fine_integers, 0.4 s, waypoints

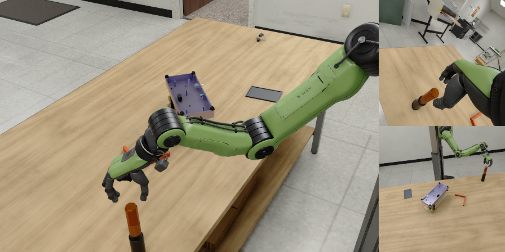R 625 -371 250, 0 0 -100, 78 -63 0, 52, tips 15 13 124, 23 80 125, 6 80 125, -10 40 66. Base. Camera 866 285 937, -44 -68 -58, -83 56 -4
62481,-37108,24981,-28320,-13506,25,5180,1474,1325,12445,2337,8031,12528,605,7980,12490,-987,4038,6598,0,0,0

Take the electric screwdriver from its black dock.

62481,-37108,23381,-28303,-13519,34,5199,1499,1341,12431,2336,8048,12529,603,7997,12494,-987,4051,6648,1,0,4
